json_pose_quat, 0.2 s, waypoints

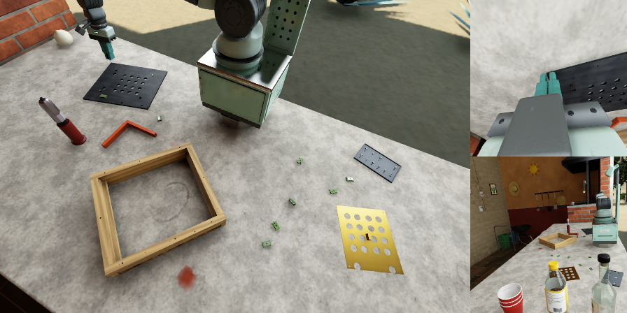R 18 -660 41, 12 3 -99, -21 98 0, 6. Camera 604 231 644, -51 -19 -84, -44 89 6
{"arm": {"position": [0.018, -0.660, 0.041], "rotation": [0.060, -0.104, 0.993, 0.008], "gripper": 0.006}}

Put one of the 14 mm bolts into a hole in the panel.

{"arm": {"position": [0.020, -0.659, 0.037], "gripper": 0.000}}
